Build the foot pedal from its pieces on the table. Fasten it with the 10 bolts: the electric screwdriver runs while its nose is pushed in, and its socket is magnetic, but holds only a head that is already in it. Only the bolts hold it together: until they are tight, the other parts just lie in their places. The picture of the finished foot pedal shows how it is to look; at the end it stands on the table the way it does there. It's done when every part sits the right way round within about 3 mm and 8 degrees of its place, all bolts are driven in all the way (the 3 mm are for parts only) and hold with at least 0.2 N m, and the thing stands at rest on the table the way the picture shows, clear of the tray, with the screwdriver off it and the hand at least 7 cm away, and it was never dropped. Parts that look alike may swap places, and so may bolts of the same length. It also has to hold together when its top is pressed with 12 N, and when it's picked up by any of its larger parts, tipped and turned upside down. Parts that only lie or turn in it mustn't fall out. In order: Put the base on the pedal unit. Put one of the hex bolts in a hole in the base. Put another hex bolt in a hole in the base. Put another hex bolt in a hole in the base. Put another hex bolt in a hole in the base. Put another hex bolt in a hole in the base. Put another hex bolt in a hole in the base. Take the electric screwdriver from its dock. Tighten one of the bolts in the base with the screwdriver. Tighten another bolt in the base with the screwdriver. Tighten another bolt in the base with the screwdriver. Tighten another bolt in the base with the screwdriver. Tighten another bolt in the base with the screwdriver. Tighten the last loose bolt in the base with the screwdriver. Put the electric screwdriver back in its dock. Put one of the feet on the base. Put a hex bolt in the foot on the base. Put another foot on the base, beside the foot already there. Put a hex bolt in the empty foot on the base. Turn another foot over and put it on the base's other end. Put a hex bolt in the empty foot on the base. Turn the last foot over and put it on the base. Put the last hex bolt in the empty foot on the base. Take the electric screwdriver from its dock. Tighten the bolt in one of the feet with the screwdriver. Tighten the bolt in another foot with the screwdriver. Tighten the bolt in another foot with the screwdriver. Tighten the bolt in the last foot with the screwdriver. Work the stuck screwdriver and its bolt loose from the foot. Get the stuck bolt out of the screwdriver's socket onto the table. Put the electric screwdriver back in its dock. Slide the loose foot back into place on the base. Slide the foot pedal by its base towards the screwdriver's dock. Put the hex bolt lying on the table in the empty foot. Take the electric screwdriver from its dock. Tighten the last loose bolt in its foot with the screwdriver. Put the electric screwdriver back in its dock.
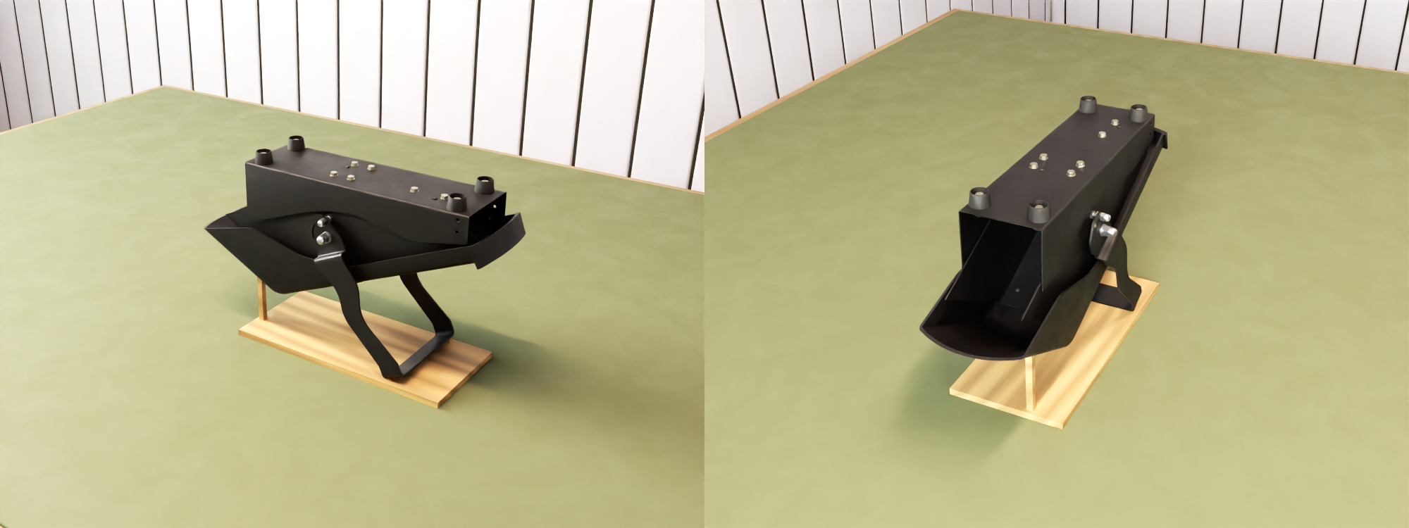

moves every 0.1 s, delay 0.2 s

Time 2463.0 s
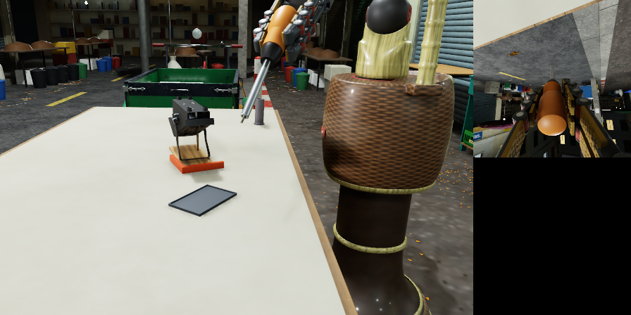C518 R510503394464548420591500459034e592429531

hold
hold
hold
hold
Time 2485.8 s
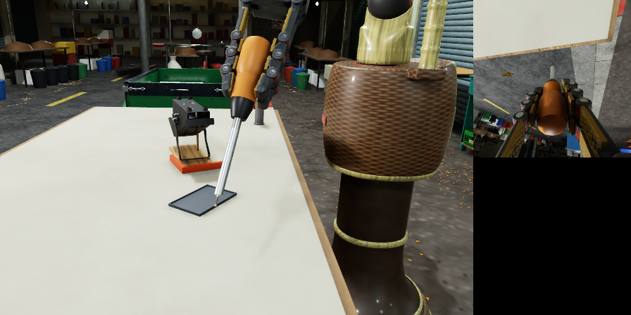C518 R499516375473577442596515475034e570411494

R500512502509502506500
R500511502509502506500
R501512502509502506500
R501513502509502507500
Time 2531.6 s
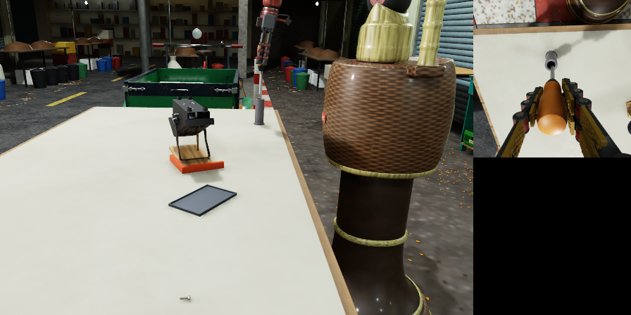C518 R528530674483598500498499400034e580381616

hold
hold
hold
hold
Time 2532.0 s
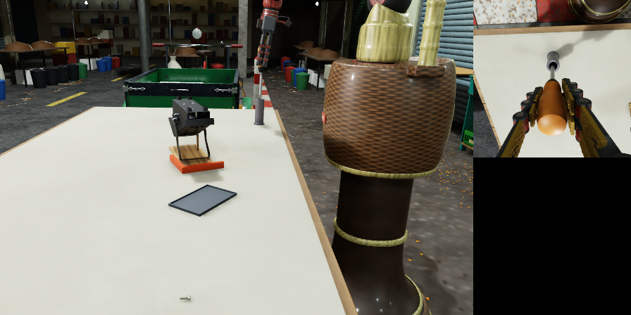C518 R528531675483598501498500400034e580382617

hold
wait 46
R500500499
R499503498500500499500
R499510498
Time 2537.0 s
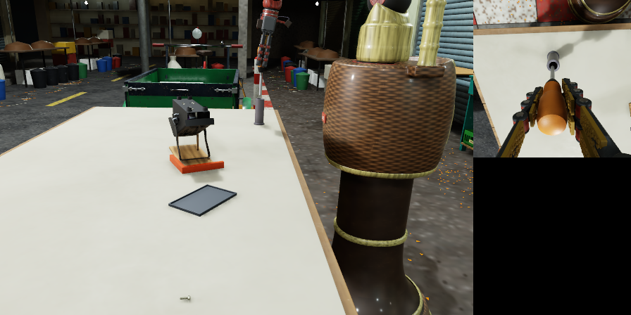C518 R528531675483598501498500400034e580382617

R499517497500501499500
R501524497
R501528498
R502530499
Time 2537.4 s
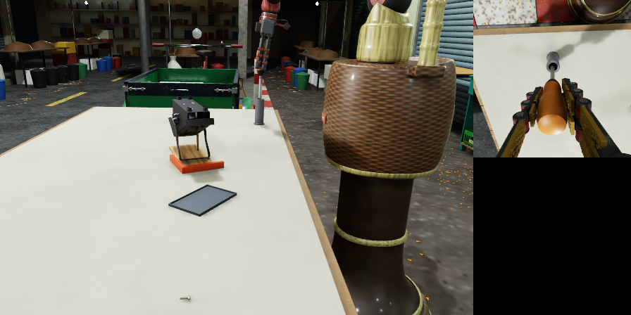C518 R527536675484599500498500400034e577385619

R502530499
R502527498
R501522498
R501517498
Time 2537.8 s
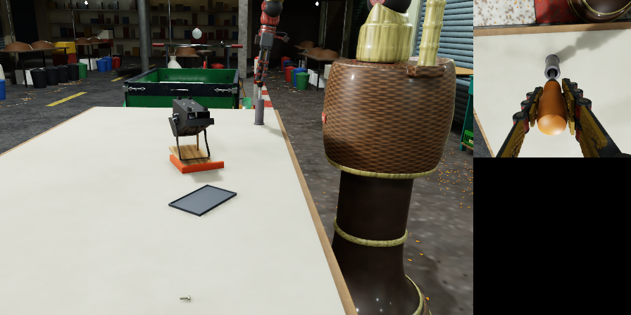C518 R527549674484599500497500400034e572392625

R501513499
R501510499
R501507499
R501503499
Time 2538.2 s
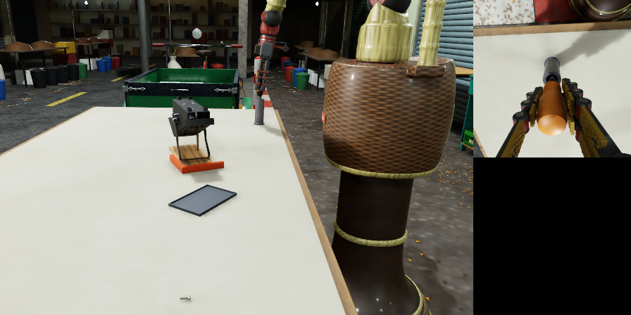C518 R527557674484599500497500400034e569397629

hold
hold
hold
hold
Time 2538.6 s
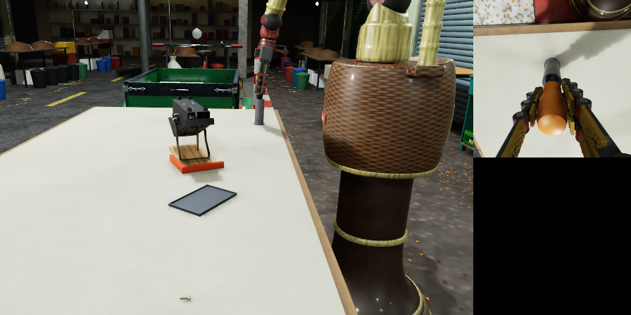C518 R527560674484599501497500400034e568399630

hold
R501499499
R501500499
R501501499
R501501499
R501501499
R501500498
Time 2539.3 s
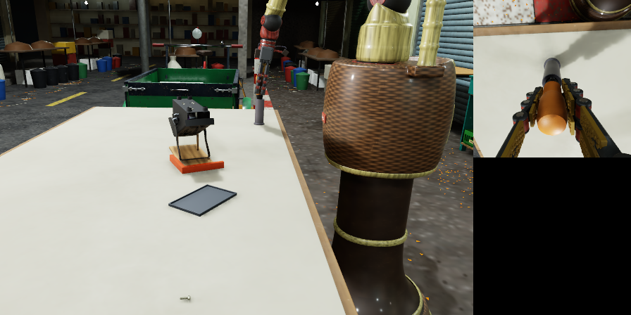C518 R527561674484599501497500400034e568399631

R501500498
R500497499
hold
R500496499
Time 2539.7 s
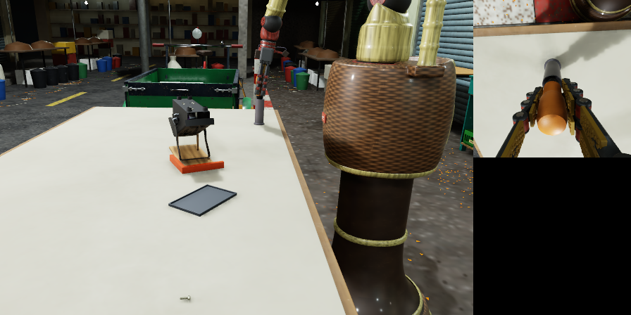C518 R527562674484599501497500400034e568400631

hold
hold
hold
hold
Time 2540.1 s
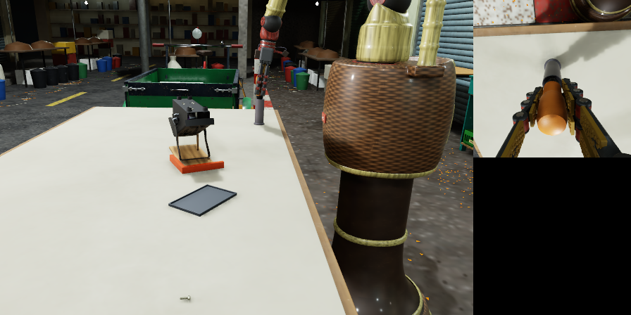C518 R527562674484599501497500400034e568400631

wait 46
R501498498
R501499499
hold
R502500499
hold
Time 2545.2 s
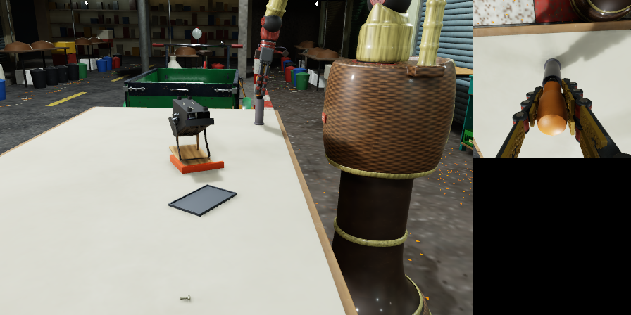C518 R527562674484599501497500400034e568400631

hold
hold
hold
hold
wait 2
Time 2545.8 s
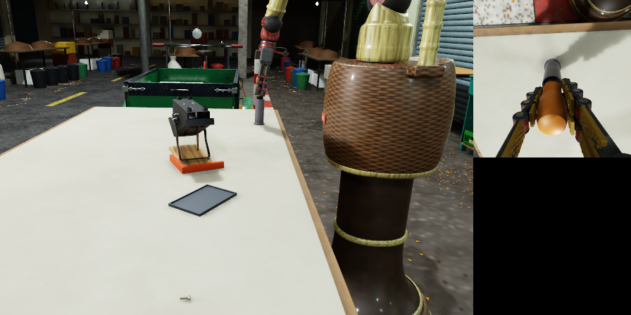C518 R527562674484599501497500400034e568400631

hold
hold
R501500499500500500523
hold
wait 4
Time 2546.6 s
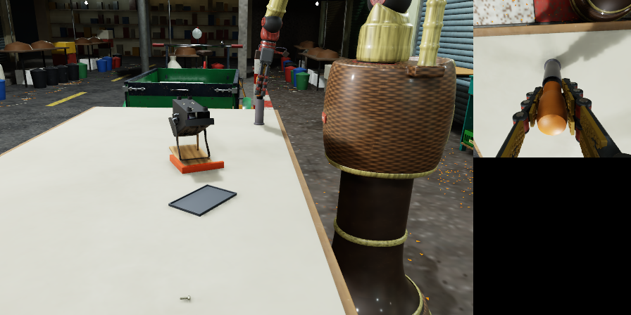C518 R527562674484599501497500400035e568400632

hold
hold
R501497499
R502493499
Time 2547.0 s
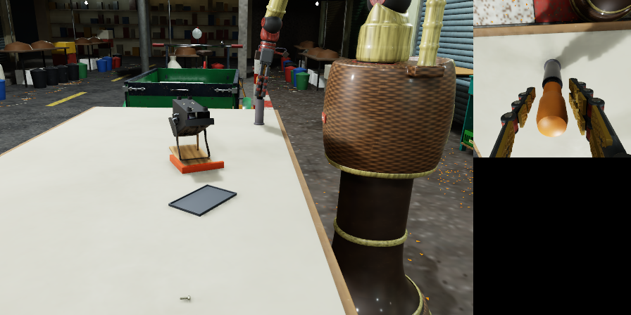C518 R527563674484599501497500400058e568401632

R503488499
R504481499
R504477498
R504473498500500499500
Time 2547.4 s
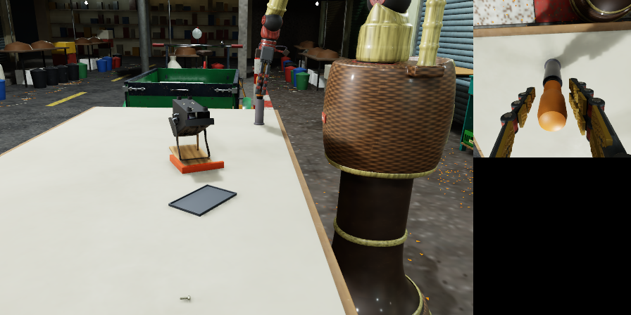C518 R528560674484599501497500400058e569399631

R504472498500500497500
R503469499499499494500
R502467499499500492500
R501468500499500491500
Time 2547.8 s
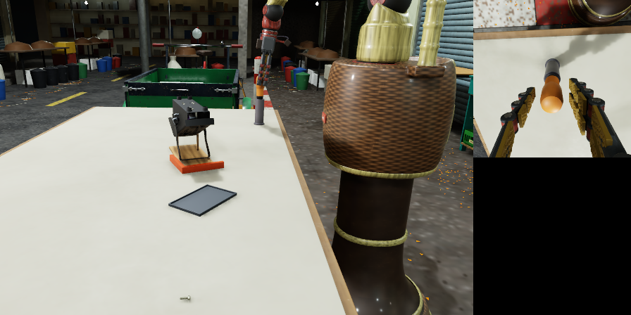C518 R529550674486599501497500400058e572393626

R501473499499500492500
R501483499
R501491499500500498500
R502497499500500499500
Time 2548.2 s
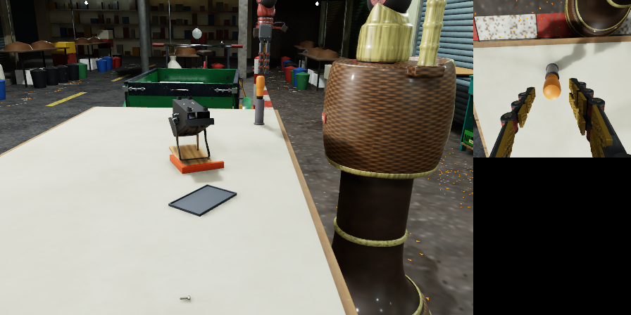C518 R530538674497600499497499400058e573388621

hold
hold
hold
hold
hold
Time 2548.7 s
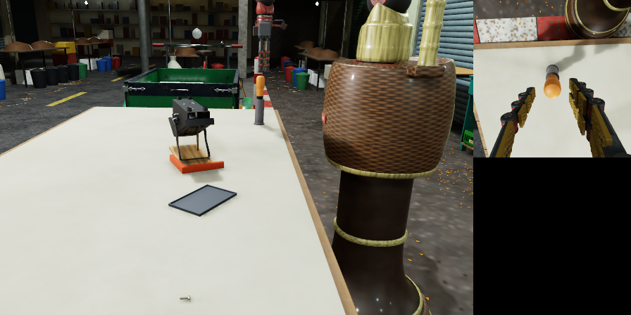C518 R530537674498600499497499400058e573387620

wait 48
R500498499
hold
Re501506498
Re503509495
R502498498e505511493
Re505511493
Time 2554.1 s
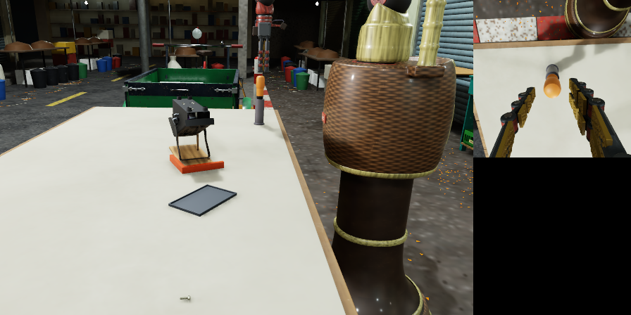C518 R529537674498600499497499400058e573388620

Re505513493
Re505515493
Re506515492
Re505515493
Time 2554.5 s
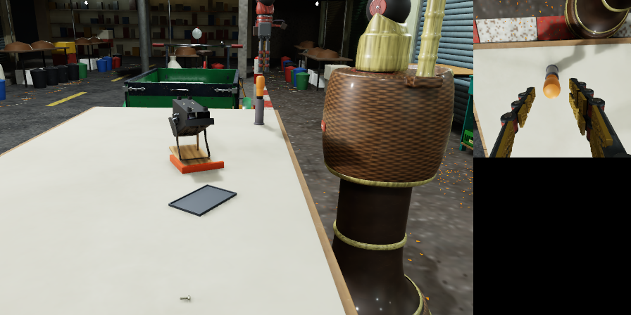C518 R530538674498600499497499400058e576392616

Re505515493
Re504514495
R501499499e503513496
hold
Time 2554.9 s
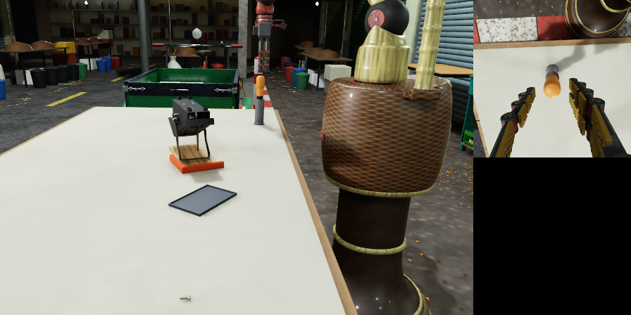C518 R530537674498600499497499400058e580397612

R501499499e500508499
hold
hold
hold
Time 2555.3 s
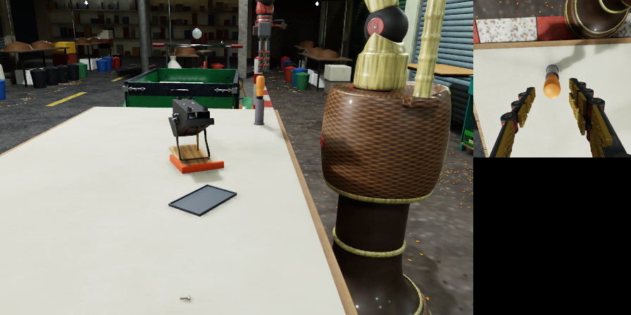C518 R530537674498600499497499400058e581400610

R501499499
hold
hold
hold
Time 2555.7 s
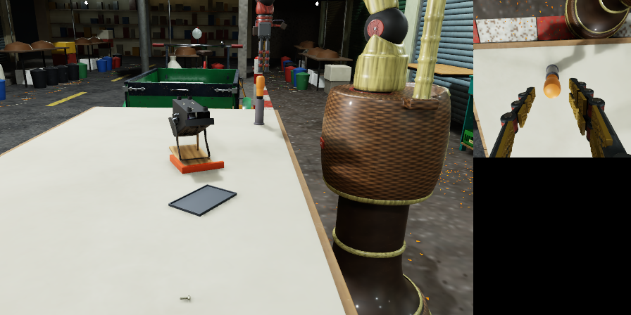C518 R530537674498600499497499400058e581400610

hold
R500496498
R499490497
R496486492500499500500
R491485484
R483487471500498500466
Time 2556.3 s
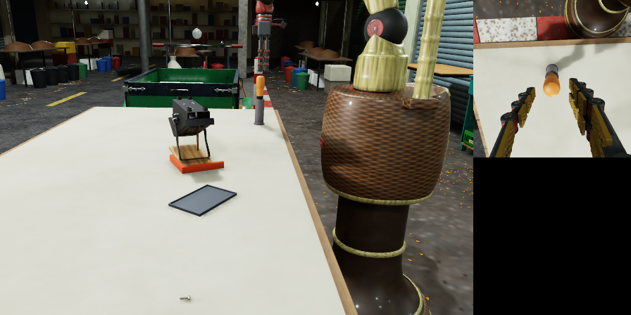C518 R529536674498600499497499400058e582400610

R475490460500497500500
R469494452500495500500
R466496450500495500500
R465497449499495501500
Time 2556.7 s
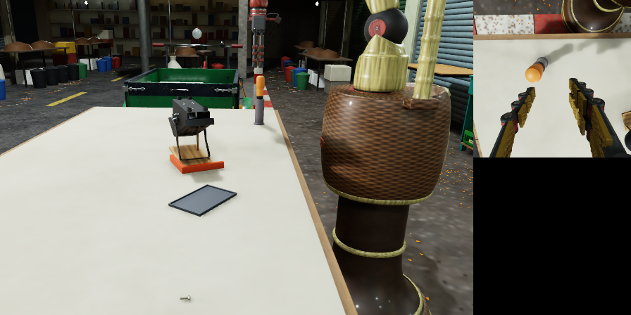C518 R521532662499600500501500400058e581397603

R465498448499496501500
R465499447499495501500
R464498448499495501500
R463498447499495500500
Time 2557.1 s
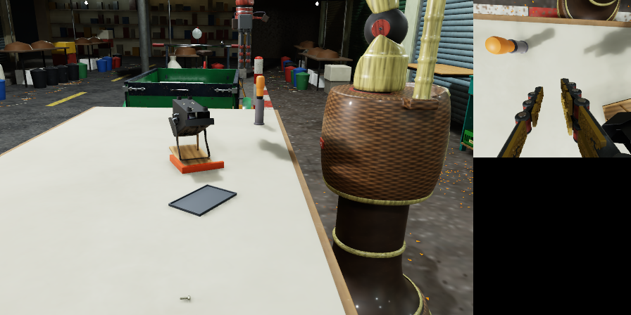C518 R506531642499600500507500400026e577397595

R462498447499496500500
R462499446499495501500
R463499447499495501500
R464499447499495501500
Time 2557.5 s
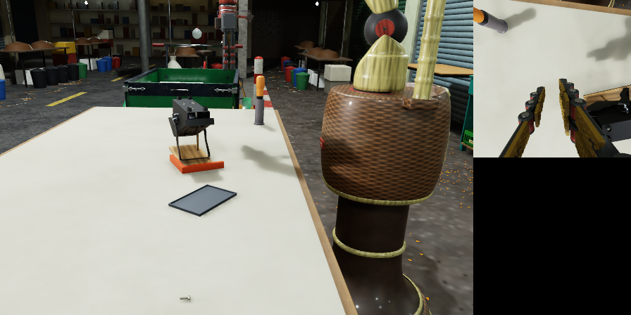C518 R491531621499600500514500401024e570398588

R464499447499496501500
R464500447499495501500
R464501448499495501500
R465501449499495501500
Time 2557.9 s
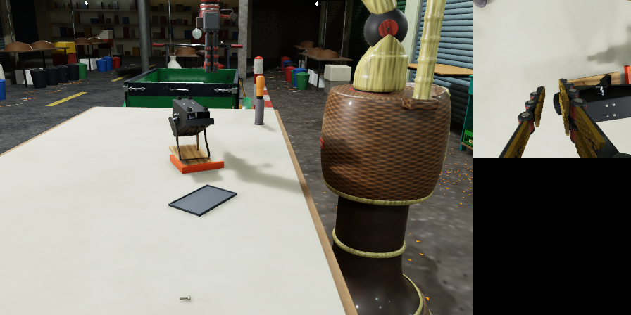C518 R476531600499600500520500402024e562401581

R465501450499496501500
R467501453499496501500
R470503459499496501500
R477505469499497501500
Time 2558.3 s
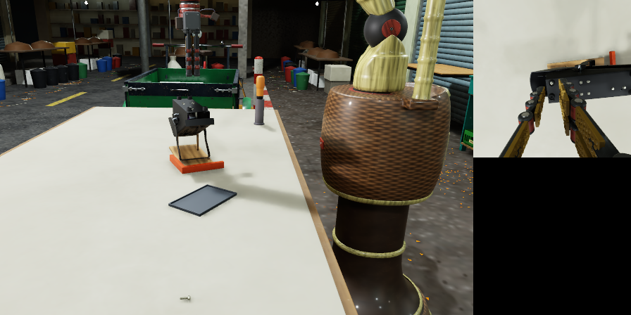C518 R461532579499600500526500403024e552406573

R486506481499498501500
R493505491
hold
hold
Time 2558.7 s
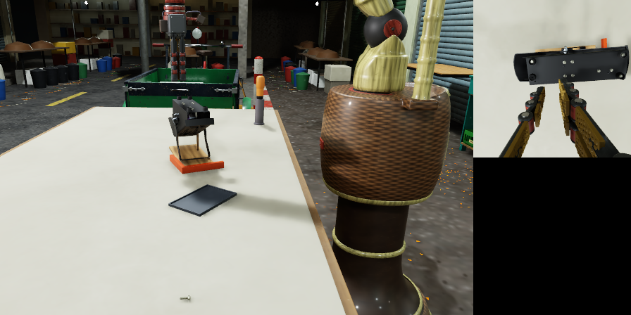C518 R452535568499600499530500405024e545412567

hold
hold
hold
hold
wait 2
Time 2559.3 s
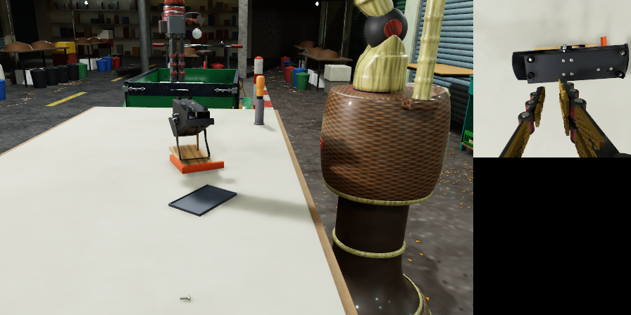C518 R452535567498600499530500405024e544412567

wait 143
R501497501
R500493503
R499492505
R498496511
R496506516
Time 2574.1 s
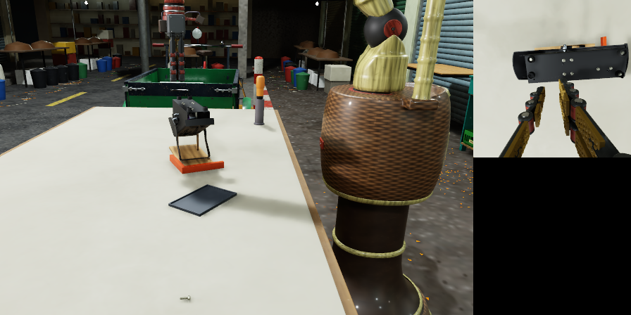C518 R452534568498600499530500405024e544412567

R494517521499499500500
R494524522
R496523518
R498516512
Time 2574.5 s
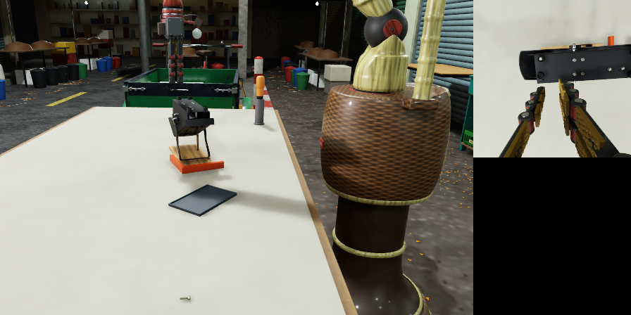C518 R450538574498600498531499405024e542414570

R500507505
hold
hold
hold
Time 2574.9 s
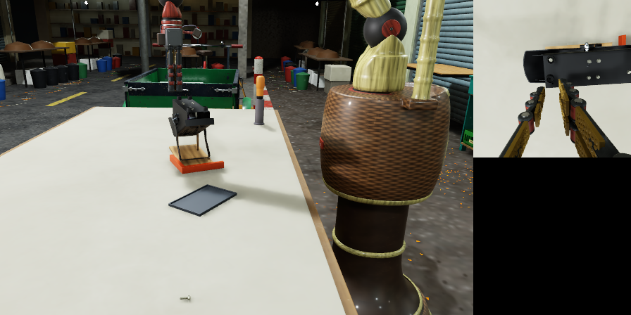C518 R448544578498600498531498405024e538418572

hold
hold
R501498501
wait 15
R502499501500500500497
R505502504
R508506506
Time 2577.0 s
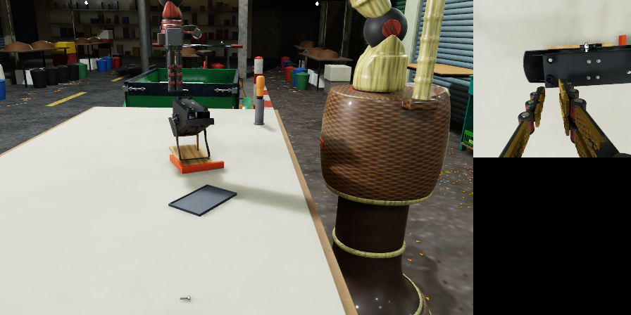C518 R448544578498600498531499405024e538418572

R510507507500500500507
R509506506
R506505504
R502505502
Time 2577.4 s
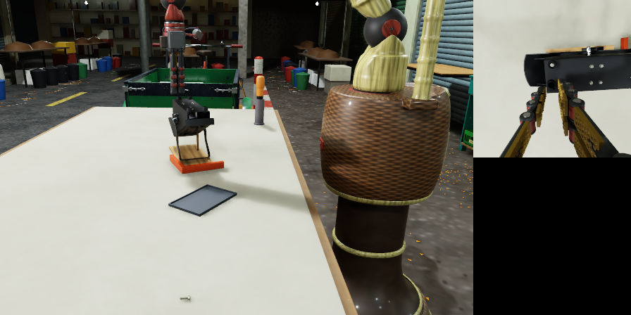C518 R451547579498600498531499405021e539418573

R500505500
R500504500
R501502500
R501501501
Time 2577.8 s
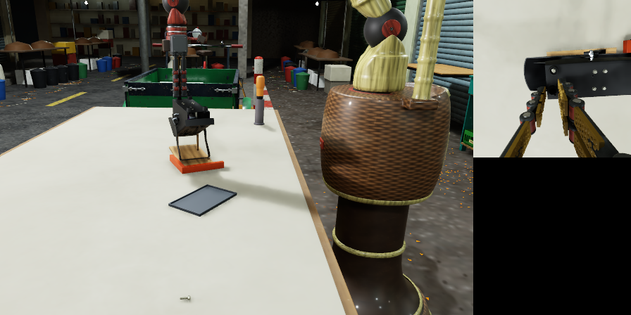C518 R452550580498600498531499405021e538418573

hold
hold
R501499501500500500487
hold
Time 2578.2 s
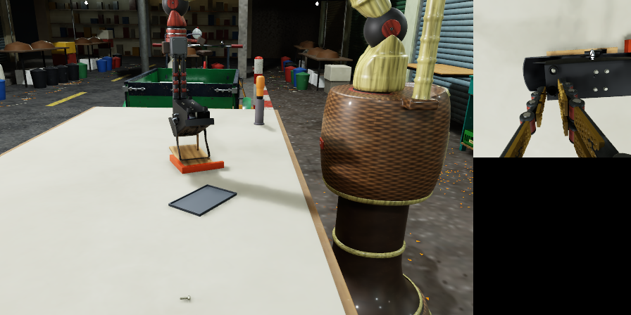C518 R451551580498600498531499405021e538419573

hold
hold
hold
hold
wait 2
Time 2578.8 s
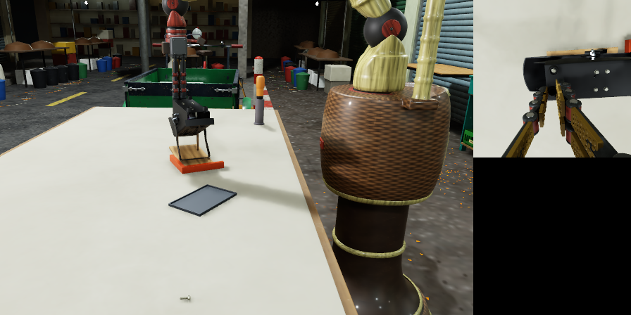C518 R451551580498600498531499405014e538419573

hold
R502498500500500500492
hold
hold
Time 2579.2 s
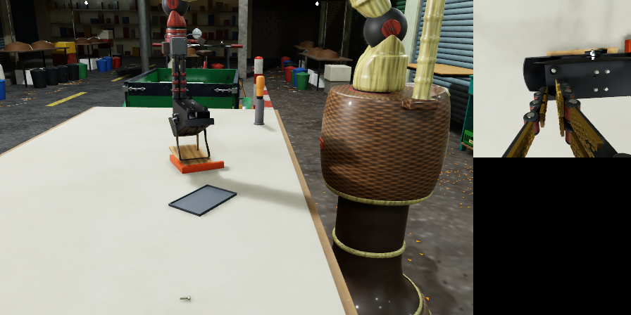C518 R451551580498600498531499405013e538419573

R501498501
hold
hold
hold
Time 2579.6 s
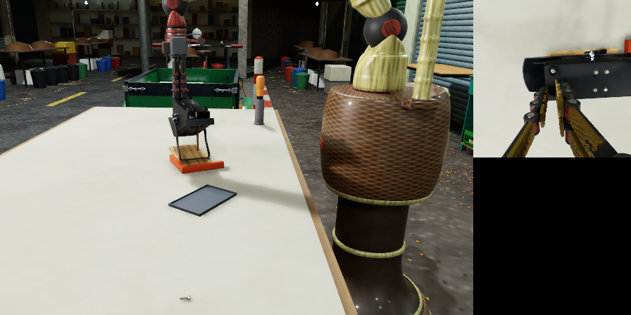C518 R452551580498600498531499405013e538419573

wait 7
R501498500
R500497499
R498497498
R496498498
R496499498
R496499498
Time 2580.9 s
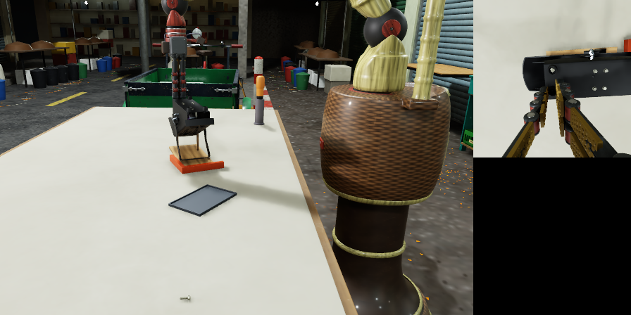C518 R451550579498600498531499405012e538419573

R497498498
R499498499
R501499500
hold
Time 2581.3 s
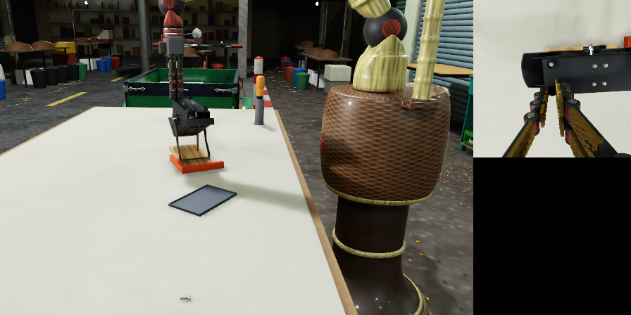C518 R449551578499600498531499405012e536420572

R501499501
hold
hold
hold
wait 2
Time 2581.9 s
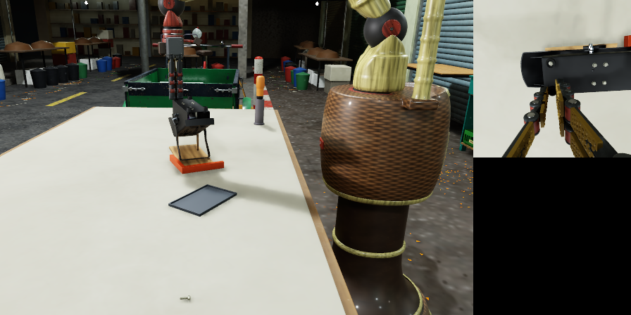C518 R449551578498600498531499405012e536421572

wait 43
R501499501
hold
hold
R501498501
hold
hold
hold
hold
hold
hold
hold
hold
hold
hold
hold
hold
R501499501500500500514
R501499501500500500508
hold
hold
hold
hold
R501498501
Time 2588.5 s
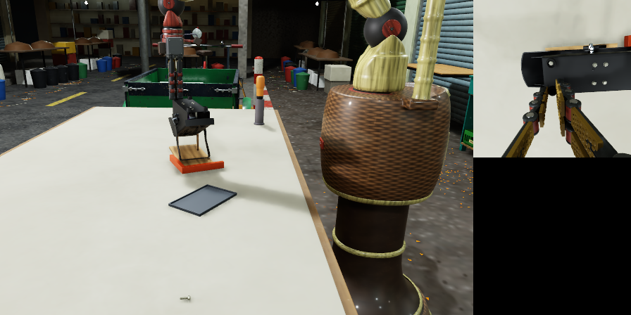C518 R449551578499600499531499405018e536421572

R502494500
R502490500
R502488501
R501488501
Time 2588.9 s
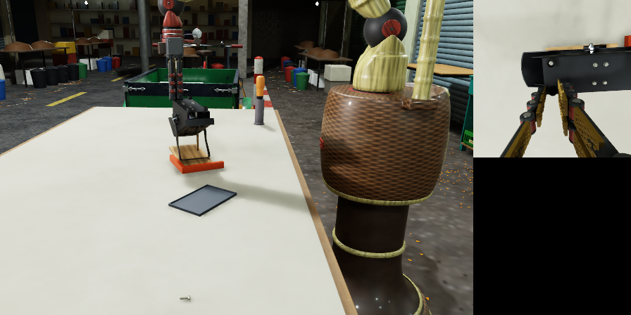C518 R449551578499600499531499405021e536421572

R499490499
R497490495500500500503
R495491490
R493490486
